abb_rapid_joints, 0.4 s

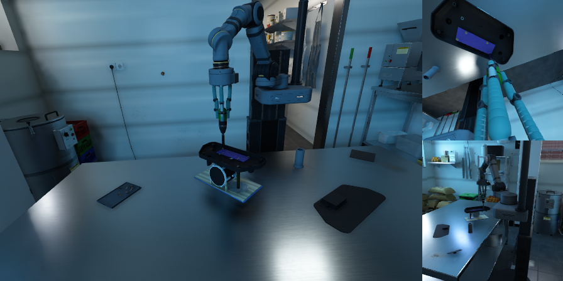R joints 40 5 26 99 -20 67 -84, 431 -360 280, -4 1 -100, 37 -93 -2, 35. Torso joints 819. Base. Camera 1288 -438 512, -93 2 -37, 5 100 -5
MoveAbsJ [39.9,5.0,26.2,98.5,-19.9,66.9,-84.2], vmax, fine, tool0;
g_MoveTo 35.4;
Set_torso [818.7];
Set_base [0.0,0.0,0.0];

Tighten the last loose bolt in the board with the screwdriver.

MoveAbsJ [40.1,5.1,26.6,98.7,-19.4,66.6,-84.7], vmax, fine, tool0;
g_MoveTo 0.0;
Set_base [0.0,-0.1,0.0];
